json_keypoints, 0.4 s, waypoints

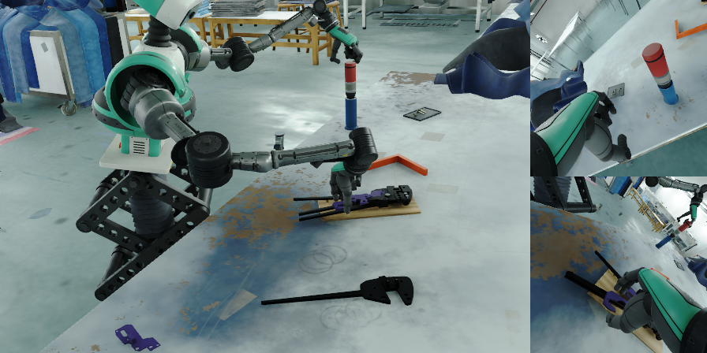R 530 -315 48, -1 3 -100, -19 98 4, 46, tips 15 16 124, 24 78 125, 7 77 125, -10 40 66, -22 39 60. L 636 449 183, -1 2 -100, -89 46 2, 27, tips 16 -18 107, 16 -76 107, 6 -44 74, -10 -40 66, -21 -39 60. Base. Camera 401 -1540 720, -4 90 -43, 100 0 -9
{"right": {"points": [530.5, -319.2, 168.1, 536.1, -347.5, 47.0, 523.5, -282.6, 49.4], "thumb": [15.3, 16.1, 124.5], "index": [23.7, 77.6, 125.2], "middle": [6.8, 76.8, 125.0], "ring": [-9.8, 40.1, 66.1], "little": [-21.5, 38.9, 59.9]}, "left": {"points": [637.2, 446.1, 302.8, 615.1, 459.4, 183.3, 656.4, 437.8, 182.3], "thumb": [16.4, -18.0, 106.7], "index": [16.2, -75.8, 107.4], "middle": [6.0, -43.5, 74.2], "ring": [-10.3, -40.0, 65.5], "little": [-21.3, -38.8, 59.5]}, "base": [0.0, 0.0, 0.000]}

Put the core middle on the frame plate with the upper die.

{"right": {"points": [529.5, -320.5, 163.1, 535.0, -348.7, 42.0, 522.5, -283.7, 44.3], "thumb": [15.4, 15.9, 124.5], "index": [23.7, 77.7, 125.2], "middle": [6.9, 76.9, 125.0], "ring": [-9.8, 40.1, 66.3], "little": [-21.4, 38.9, 60.1]}, "left": {"points": [637.5, 446.4, 302.5, 615.4, 459.6, 183.0, 656.6, 438.1, 182.0], "thumb": [16.5, -18.2, 106.7], "index": [15.9, -76.5, 107.1], "middle": [6.0, -43.6, 73.5], "ring": [-10.3, -40.0, 65.6], "little": [-21.3, -38.8, 59.6]}}
